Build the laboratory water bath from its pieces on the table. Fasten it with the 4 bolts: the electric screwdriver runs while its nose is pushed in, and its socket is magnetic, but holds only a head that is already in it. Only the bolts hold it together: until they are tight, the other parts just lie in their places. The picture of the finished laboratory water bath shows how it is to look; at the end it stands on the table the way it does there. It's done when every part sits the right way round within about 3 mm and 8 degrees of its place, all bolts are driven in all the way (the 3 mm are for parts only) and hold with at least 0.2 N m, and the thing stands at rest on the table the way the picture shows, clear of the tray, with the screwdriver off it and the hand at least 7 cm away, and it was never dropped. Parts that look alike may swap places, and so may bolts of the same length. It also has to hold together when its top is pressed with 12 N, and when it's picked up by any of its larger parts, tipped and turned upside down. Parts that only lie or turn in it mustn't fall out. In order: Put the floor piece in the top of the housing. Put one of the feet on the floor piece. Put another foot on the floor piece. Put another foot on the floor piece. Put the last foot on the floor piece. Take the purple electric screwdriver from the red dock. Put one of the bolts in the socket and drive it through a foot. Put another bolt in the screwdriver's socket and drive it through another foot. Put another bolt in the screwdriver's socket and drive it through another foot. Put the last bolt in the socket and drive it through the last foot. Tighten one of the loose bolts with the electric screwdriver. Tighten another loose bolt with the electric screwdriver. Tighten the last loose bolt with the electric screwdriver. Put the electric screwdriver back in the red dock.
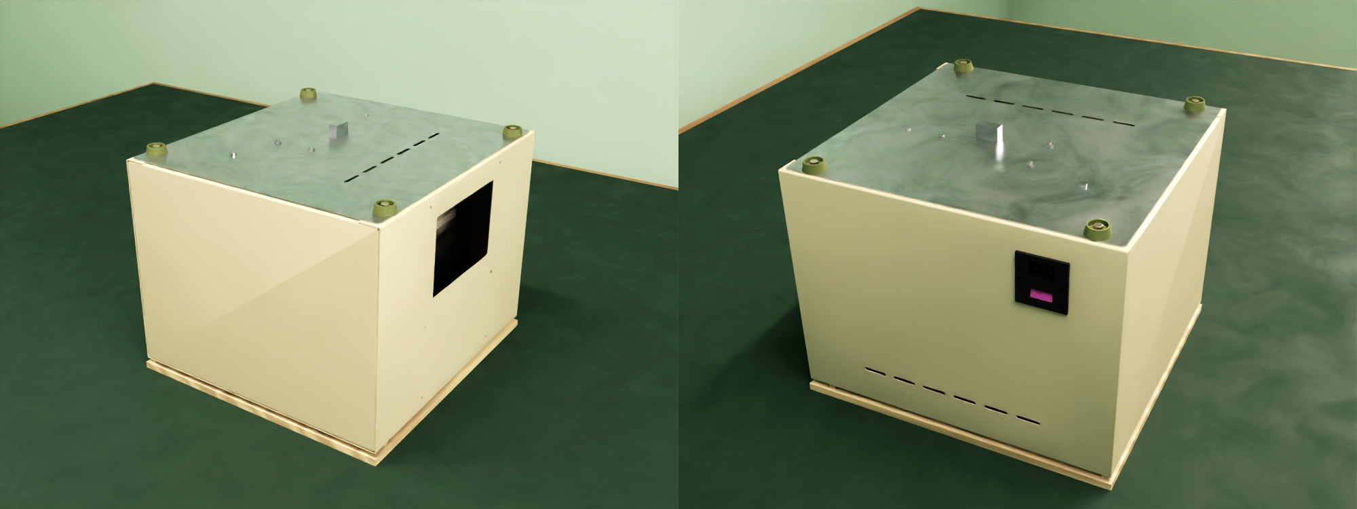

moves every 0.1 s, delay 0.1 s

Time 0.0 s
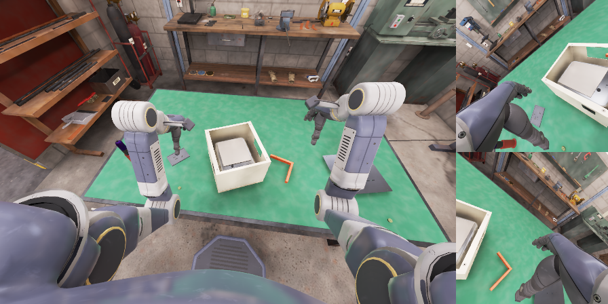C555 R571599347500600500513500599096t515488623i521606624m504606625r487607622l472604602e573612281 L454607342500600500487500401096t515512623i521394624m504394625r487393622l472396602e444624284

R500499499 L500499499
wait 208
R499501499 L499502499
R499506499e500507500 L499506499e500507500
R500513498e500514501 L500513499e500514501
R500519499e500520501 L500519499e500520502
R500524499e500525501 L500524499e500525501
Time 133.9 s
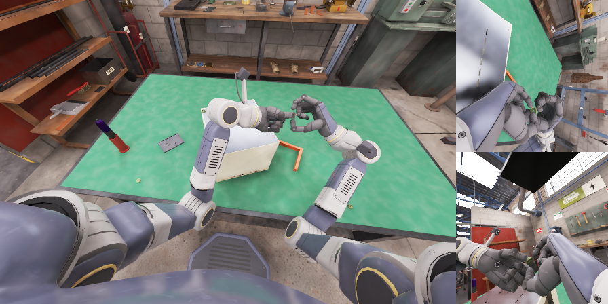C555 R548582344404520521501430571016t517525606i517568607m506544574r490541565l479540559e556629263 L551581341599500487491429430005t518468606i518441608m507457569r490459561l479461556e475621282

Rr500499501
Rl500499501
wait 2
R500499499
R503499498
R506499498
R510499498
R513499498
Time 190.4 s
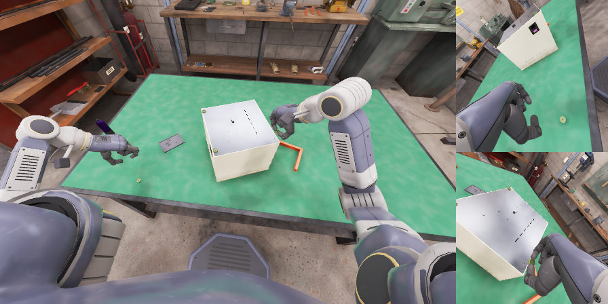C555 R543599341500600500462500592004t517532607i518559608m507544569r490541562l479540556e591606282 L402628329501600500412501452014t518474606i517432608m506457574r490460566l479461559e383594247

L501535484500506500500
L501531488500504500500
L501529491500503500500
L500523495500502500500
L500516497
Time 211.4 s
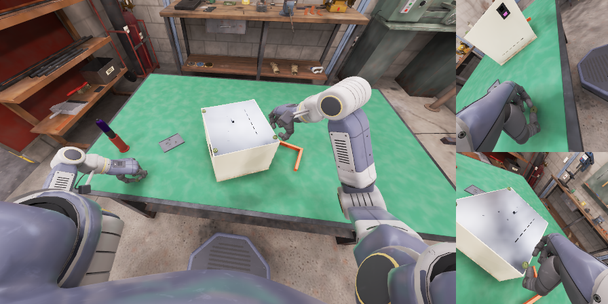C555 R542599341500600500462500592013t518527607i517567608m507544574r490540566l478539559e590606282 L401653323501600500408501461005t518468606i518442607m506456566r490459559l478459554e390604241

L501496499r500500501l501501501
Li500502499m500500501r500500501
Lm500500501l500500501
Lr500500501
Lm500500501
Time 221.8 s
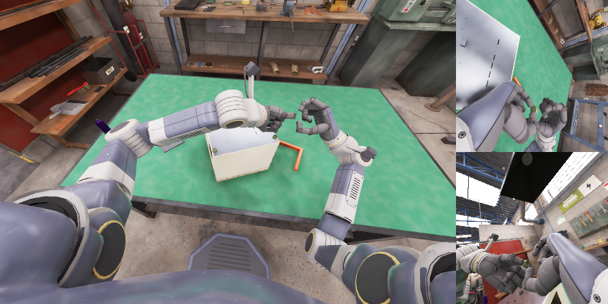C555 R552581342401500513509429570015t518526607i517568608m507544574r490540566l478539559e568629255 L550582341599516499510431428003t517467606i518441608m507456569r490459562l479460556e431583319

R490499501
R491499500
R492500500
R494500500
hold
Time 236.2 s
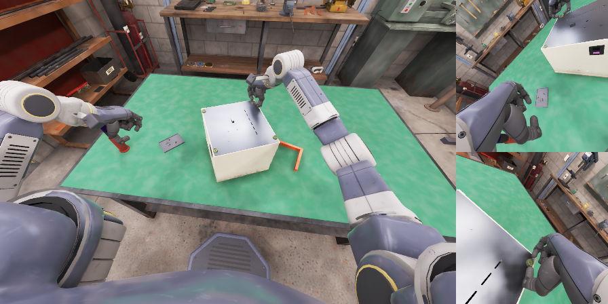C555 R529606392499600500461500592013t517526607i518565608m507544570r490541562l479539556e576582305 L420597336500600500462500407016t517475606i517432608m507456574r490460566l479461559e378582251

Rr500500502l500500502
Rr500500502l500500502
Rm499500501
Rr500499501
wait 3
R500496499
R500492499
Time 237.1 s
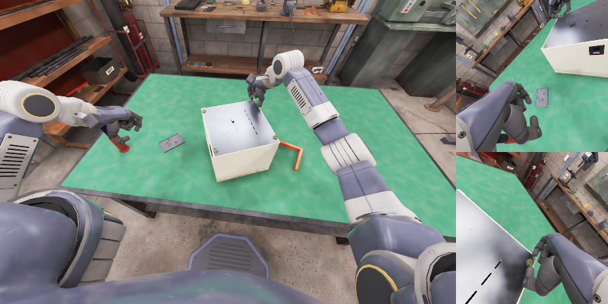C555 R529606392499600500461500592013t517527607i518567608m506544574r490540566l479539559e576582305 L420597336500600500462500407016t517475606i517432608m507456574r490460566l479461559e378582251

R501489499
R501488499
R501489498
R502491498
R502493498
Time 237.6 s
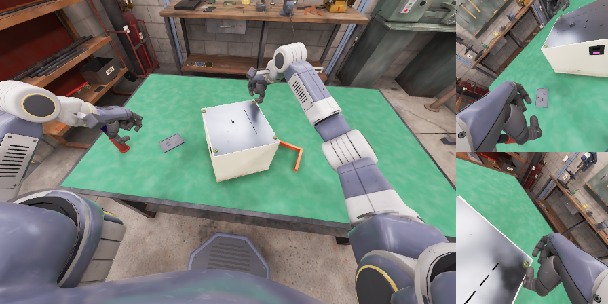C555 R528601392499600500461500592013t517527607i518567608m506544574r490540566l479539559e576579306 L420597336500600500462500407016t517475606i517432608m507456574r490460566l479461559e378582251

R502495498500500499500
R502496499
R501498499
hold
hold
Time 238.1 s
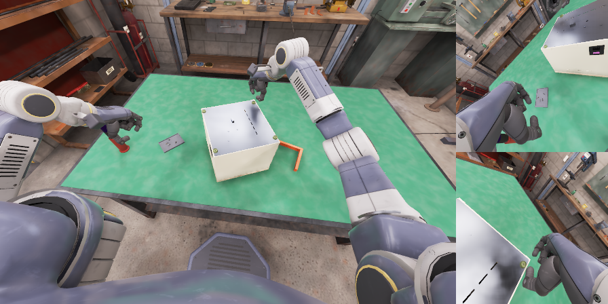C555 R529599392500600500461500592013t517527607i518567608m506544574r490540566l479539559e576578306 L420597336500600500462500407016t517475606i517432608m507456574r490460566l479461559e378582251

hold
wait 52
B500503500
B500510500
B500518500
B500527500
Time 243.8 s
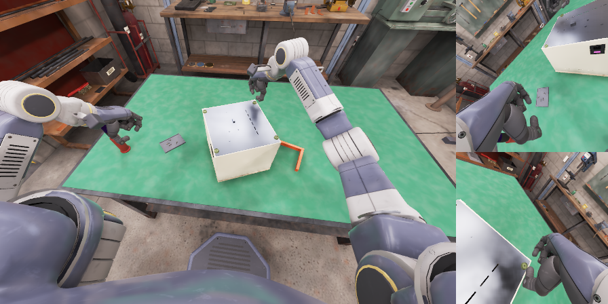C555 R528599392500600500461500592013t517527607i518567608m506544574r490540566l479539559e574578306 L418597336500600500462500407016t517475606i517432608m507456574r490460566l479461559e376582251

B500535501
B500542501
B500548501
B500554500
B499558500
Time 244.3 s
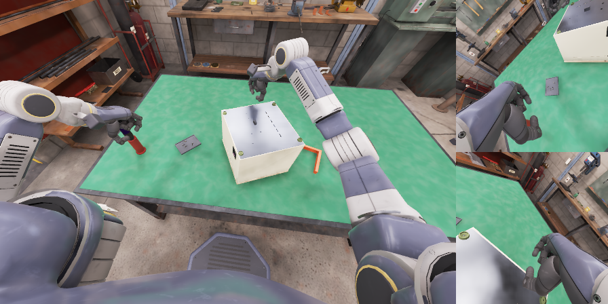C554 R526593392500600500462500593013t517527607i518567608m506544574r490540566l479539559e575572305 L417591336500600500462500408016t517475606i517432608m507456574r490460566l479461559e377575251

B499561501
B500563501
B500564501
B500563501
B500561501
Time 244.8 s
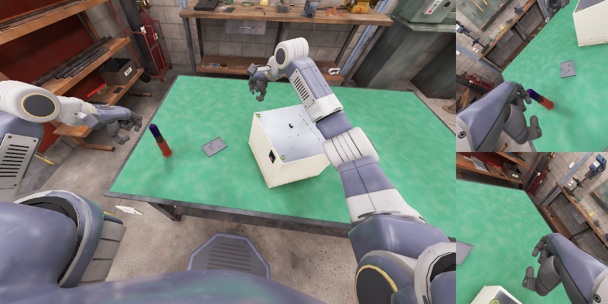C555 R529599392500600500461500592013t517527607i518567608m506544574r490540566l479539559e580578306 L420597336500600500463500407016t517475606i517432608m507456574r490460566l479461559e382582250

B500558501
B499554501
B500549500
B500543500
B500536501
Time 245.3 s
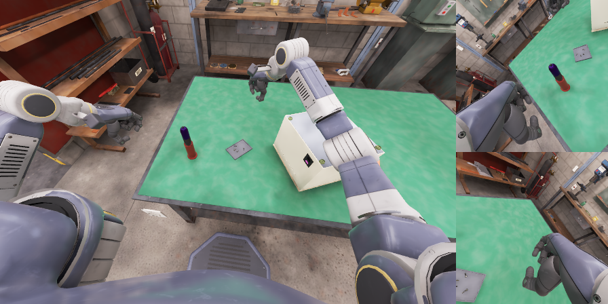C555 R527598391500600500461500592013t517527607i518567608m506544574r490540566l479539559e576577305 L417596335500600500462500407016t517475606i517432608m507456574r490460566l479461559e378581250

B500528501
B500520500
B500512500
hold
hold
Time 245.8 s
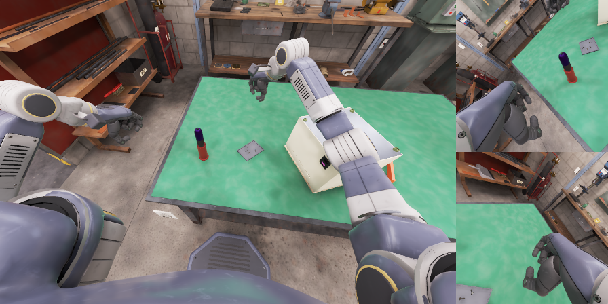C555 R530598394500600500462500592013t517527607i518567608m506544574r490540566l479539559e577577308 L420596338500600500462500407016t517475606i517432608m507456574r490460566l479461559e379581254

hold
hold
hold
hold
hold
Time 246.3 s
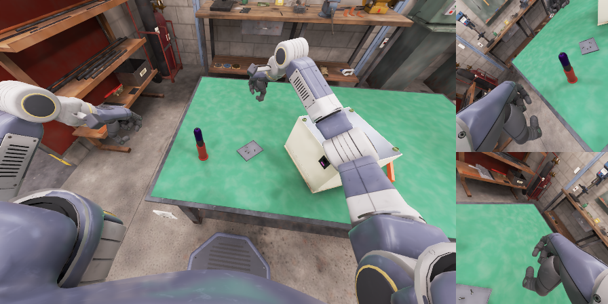C555 R529598389500600500461500592013t517527607i518567608m506544574r490540566l479539559e576577303 L419596333500600500462500407016t517475606i517432608m507456574r490460566l479461559e378581248

hold
hold
hold
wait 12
Rt502501500m500500501
Rt520511503i501504499m500501506r500500503l500500501
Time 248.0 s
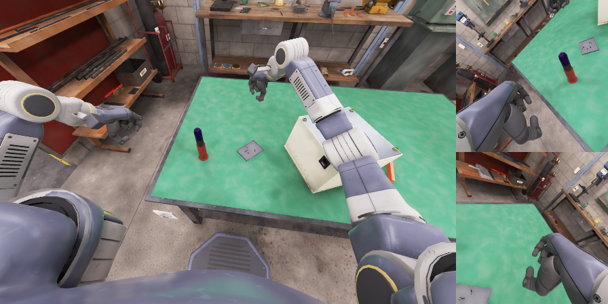C555 R529598389500600500461500592013t517527607i518567608m506544574r490540566l479539559e576577303 L420596333500600500462500407016t517475606i517432608m507456574r490460566l479461559e378581248

Rt540528498i501505498m499511520r499504513l499500506
Rt545545486i504508498m499527530r498516529l496506517
Rt529554472i504509498m499534528r497530533l492519526
Rt507543474i503508499r498529524l493525522
Rt499524482i502505499m500513506l493522513
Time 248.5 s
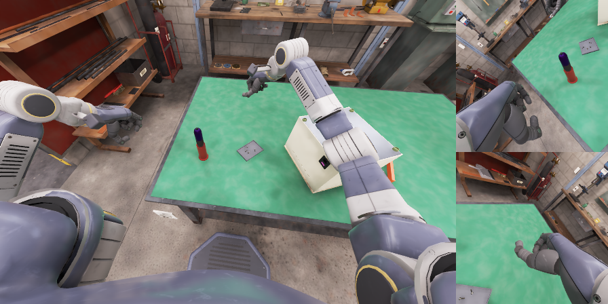C555 R529598389500600500461500592000t569570596i521575606m505567605r488554594l476545577e576577303 L420596333500600500462500407016t517475606i517432608m507456574r490460566l479461559e378581248

Rt497510492m500508502r500511504l494511505
Rt498504497r500507502l497505502
Rt497501501r500505501l499502501
hold
Rt499500501
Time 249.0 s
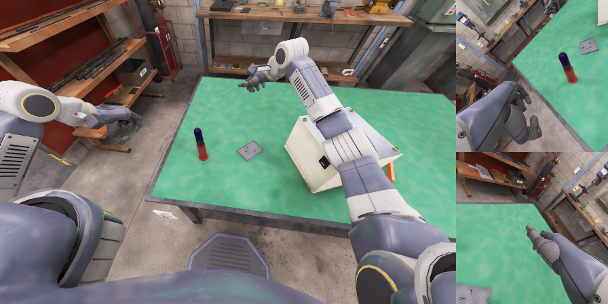C555 R529598389500600500461500592000t565595579i523580605m505584611r487578606l468568591e576577303 L420596333500600500462500407016t517475606i517432608m507456574r490460566l479461559e378581248

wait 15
R501498499 L501498499i500501499
R500491498500500502500 L501493499t500499500
R498483496499500504500 L501487498t500496500i500504500
R493475494498501508500 L502482499t500496499i500504499m500500499
R487471492496502513500 L503480501500501500500t501491497i502508497m500500497r500500497l500500498
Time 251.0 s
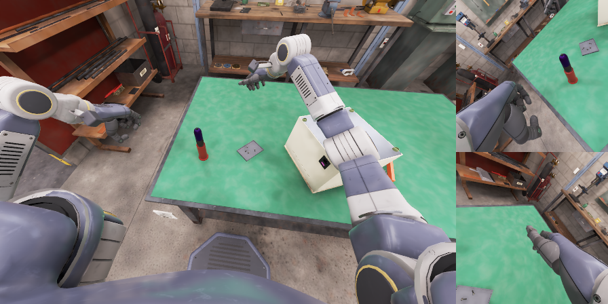C555 R528594388497600499461500592000t565595580i523580605m505584611r487578606l468568591e576576304 L420593333500600500462500407014t517474606i517433607m507456574r490460566l479461559e377579248

R482474490495502516500 L503484501t501487495i502512494l500500497
R478480488495502517500 L503489501501501500500t502485494i503514493m500500497r500500497
R476486486496502518500 L503494501t502488496i502510496m500500497r500500497l501499497
R475492485496502518500 Lt501495499i501505500m500500497r500500497
R474496485496502518500 Lt499509505i498491506m500500504r500500502l500500503
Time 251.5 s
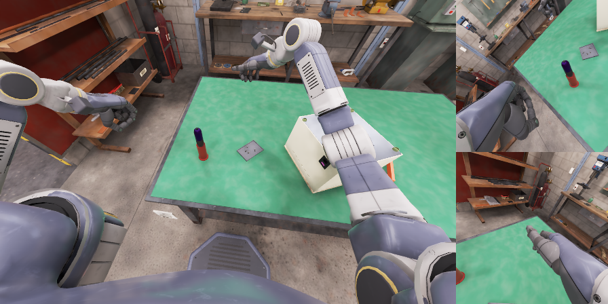C555 R516582383469595492465496594000t565595580i523580605m505584611r487578606l468568591e573576304 L421586334500600500461500408000t518459602i520447602m507456570r490460562l479461556e376575252

R472497485496501518500e496519495 Ll499500503
R471499485496501518500 Ll500500503
R472501484495502518500 Li499497501r500500502l500500502
R472502484496502519500 Lr500500502
R473504485496502519500
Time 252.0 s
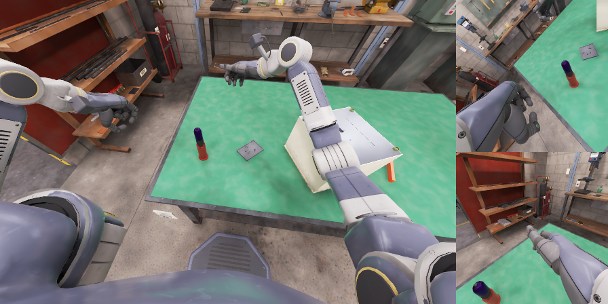C555 R499581375439578486470493595000t565595580i523580605m505584611r487578606l468568591e571588301 L421586334500600500461500408006t517468607i518438608m507456574r490460564l479460558e376575252

R476508486496502518500
R479511487496502518500
R482514489496502518500 L501499499
R485518491497502518500
R489523493497501518500
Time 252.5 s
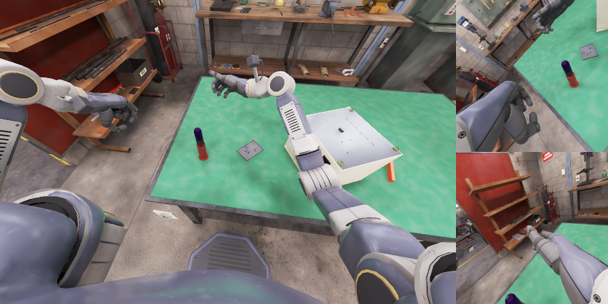C555 R485585368416551484477491597000t565595580i523580605m505584611r487578606l468568591e565604292 L421586334500600500461500408006t517468607i518438608m507456574r490460566l479461559e376575252

R492528495497501519500
R495533496497502519500
R498536496497502518500
R498535494497502518500
R496534492497502517500
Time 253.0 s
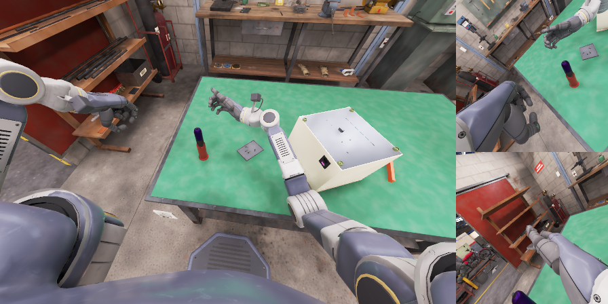C555 R480602366402515485484490598000t565595580i523580605m505584611r487578606l468568591e557621275 L421586334500600500461500408006t517468607i518438608m507456574r490460566l479461559e376575252

R492528489498502514500
R489520487499502511500
R488511487499501507500
R490505489499500504500
R494500493
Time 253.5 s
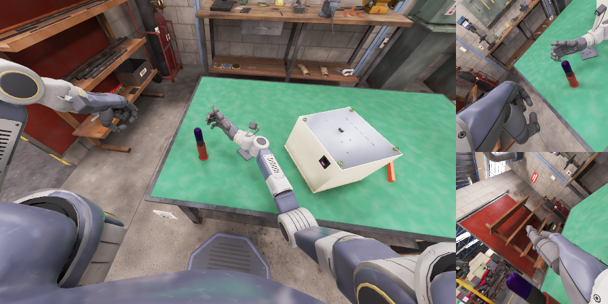C555 R475612361401495488489490599000t564595580i523580605m505584611r487578606l468568591e552625267 L421586334500600500461500408006t517468607i518438608m507456574r490460566l479461559e376575253

hold
hold
hold
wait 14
R499499497
R493499493
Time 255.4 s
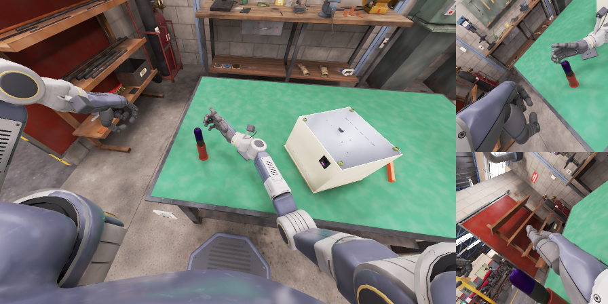C555 R474613359401493488488490599000t564595580i523580605m505584611r487578606l468568591e551625266 L421586334500600500461500408006t517468607i518438608m507456574r490460566l479461559e376575253

R486498488501500500500
R481497484
R480498484
R483499484
R487499486
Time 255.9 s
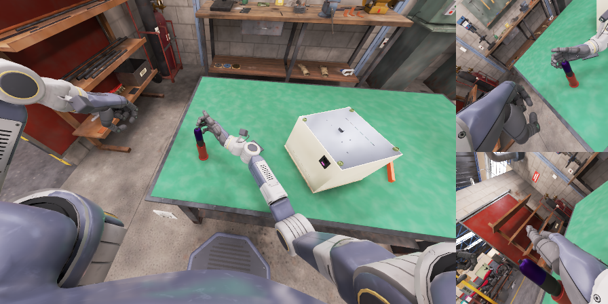C555 R466612353401493488488489599000t564595580i523580605m505584611r487578606l468568591e549627263 L421586334500600500461500408006t517468607i518438608m507456574r490460566l479461559e376575253

R489499488
R491499491
R496499494
hold
hold
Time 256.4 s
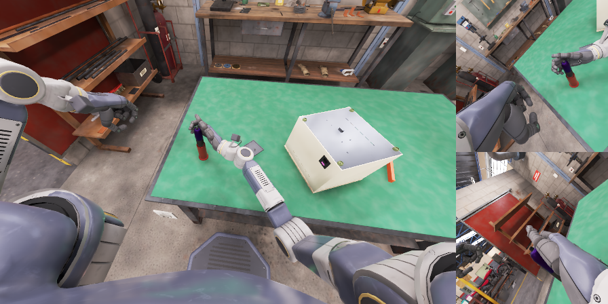C555 R460612348401493488488489599000t564595580i523580605m505584611r487578606l468568591e549628260 L421586334500600500461500408006t517468607i518438608m507456574r490460566l479461559e376575253

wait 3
R500500498
R498500496
R498500494
R498499493
R498499493
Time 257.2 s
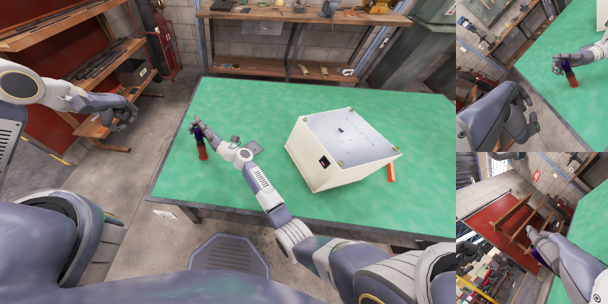C555 R459612347401493488489489599000t564595580i523580605m505584611r487578606l468568591e549628259 L421586334500600500461500408006t517468607i518438608m507456574r490460566l479461559e376575253

R499499494
R499500495
R499500495
R499500496
hold
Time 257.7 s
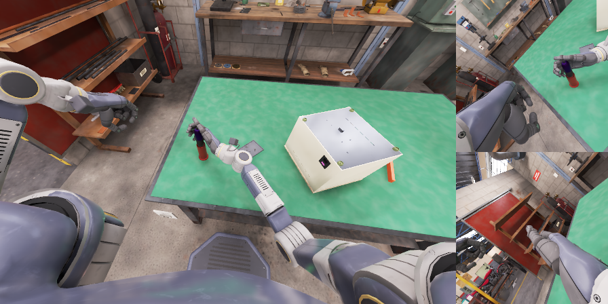C555 R458613345401493488489489599000t564595580i523580605m505584611r487578606l468568591e549629257 L421586334500600500461500408006t517468607i518438608m507456574r490460566l479461559e376575253

hold
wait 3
Ri500493497m500492496r500493496
Ri499487493m500486492r501487492
Ri499487493m500486492r501487492
Ri499489492m500488491r501488491
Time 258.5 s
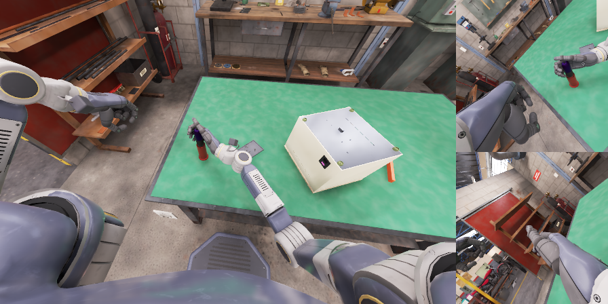C555 R458613344401494488488489599000t565595580i523570600m505573605r488569600l468568591e549629257 L421586334500600500461500408006t517468607i518438608m507456574r490460566l479461559e376575253

Ri500491491m500489490r500490490
Ri500492490m500491489r500491490
Ri500497496m500492489r500493489
Ri500502503m500493489r500494489
Rm501493488r500501501
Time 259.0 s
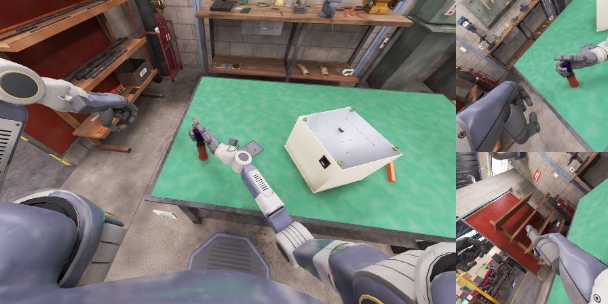C555 R458613344401494488488489599000t565595580i522559590m504558589r488554585l468568591e549629257 L421586334500600500461500408006t517468607i518438608m507456574r490460566l479461559e376575253

Ri500499499m500500499r500499499l500495496
Ri500498498m500499499r500499499
Ri500498497m500499498r500499498l501495497
Ri500498497m500499497r500499497l501496498
Ri500497497m500498497r500498497l501496498
